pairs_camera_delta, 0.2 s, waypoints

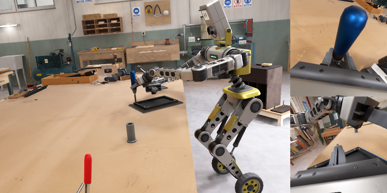R 71 -40 1750, 14 25 -96, -99 11 -11, 2. L -74 -66 1745, -65 43 63, 58 -26 77, 34. Base. Camera 521, -8 -96 -26

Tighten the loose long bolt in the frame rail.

R: position x=+0 y=+0 z=+0 grip=+2 | L: position x=+0 y=+5 z=+1 rotation rx=-0.2 ry=+0.2 rz=-0.6 grip=-10 | base forward=+0 left=+0 turn_left=+0.0
